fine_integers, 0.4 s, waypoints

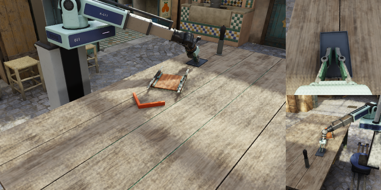R 517 609 22, -4 65 -76, 100 7 0, 10. Base. Camera 1292 -750 610, -60 63 -50, 73 68 0
51730,60860,2208,-17374,-18614,-6501,1039,0,0,0

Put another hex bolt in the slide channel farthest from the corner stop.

51730,60860,2208,-17320,-18655,-6479,537,0,-11,0
